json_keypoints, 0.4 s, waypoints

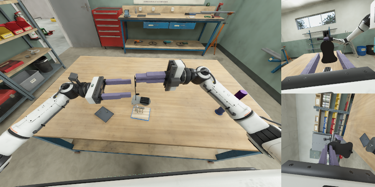R 451 -16 342, 1 100 0, 1 0 -100, 8. L 450 31 289, 0 -100 1, -100 0 0, 74. Base. Head -4 49. Camera 148 -5 591, 66 -4 -75, -6 -100 0
{"right": {"points": [449.7, -135.8, 342.5, 450.6, -15.8, 355.9, 450.8, -15.9, 328.2]}, "left": {"points": [450.7, 150.9, 287.2, 403.4, 31.2, 288.7, 496.9, 30.7, 288.4]}, "base": [0.0, 0.0, 0.000], "head": [-0.064, 0.852]}

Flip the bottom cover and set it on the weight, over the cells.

{"right": {"points": [449.8, -135.9, 342.4, 450.7, -15.9, 352.0, 450.8, -16.0, 332.0]}, "left": {"points": [450.4, 129.2, 285.3, 403.0, 9.5, 288.0, 496.5, 8.9, 287.5]}}
